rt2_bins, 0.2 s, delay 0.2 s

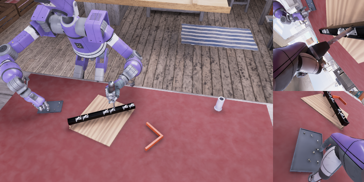R 530 -79 26, -10 -15 -98, 9 98 -16, 50, tips 15 3 125, 15 91 126, 6 43 74, -10 40 66. L 530 396 177, 96 20 -19, -17 97 15, 0, tips 37 -65 101, 20 -35 71, 6 -35 70, -9 -31 65. Base. Camera 1317 710 1082, -70 -15 -70, -21 98 -1

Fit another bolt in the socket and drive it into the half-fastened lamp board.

0 123 128 128 128 128 128 123 128 128 128 128 128 128 128 128 128 128 128 128 128 128 128 128 128 128 255 128 128 128 128 128 128 128 128 128 128 128 128 128 128 128
